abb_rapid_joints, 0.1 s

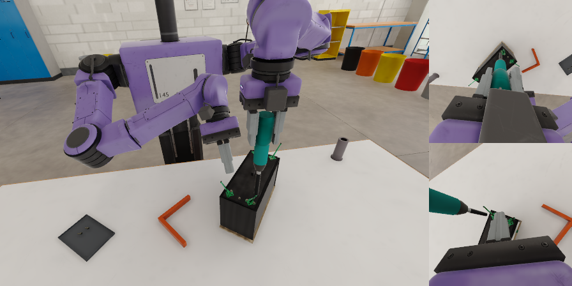R joints 65 11 107 111 -100 -138 -27, 483 44 1005, 64 -2 -76, -29 -93 -22, 0. L joints 108 28 89 83 -32 -123 84, 535 96 1116, 1 0 -100, -26 -97 0, 37. Torso joints 760. Base. Camera 824 -102 1334, -79 25 -56, 33 94 -4
T_ROB_R: MoveAbsJ [65.4,10.6,107.4,110.9,-99.8,-137.8,-26.6], vmax, fine, tool0;
T_ROB_R: g_MoveTo 0.0;
T_ROB_L: MoveAbsJ [108.5,27.5,89.1,82.6,-32.1,-123.4,84.4], vmax, fine, tool0;
T_ROB_L: g_MoveTo 36.6;
Set_torso [760.3];
Set_base [0.0,0.0,0.0];

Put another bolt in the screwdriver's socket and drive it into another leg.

T_ROB_R: MoveAbsJ [74.4,18.4,108.4,113.1,-82.7,-141.1,-3.9], vmax, fine, tool0;
T_ROB_L: MoveAbsJ [108.5,27.5,89.1,82.6,-32.0,-123.4,84.4], vmax, fine, tool0;
T_ROB_L: g_MoveTo 0.4;
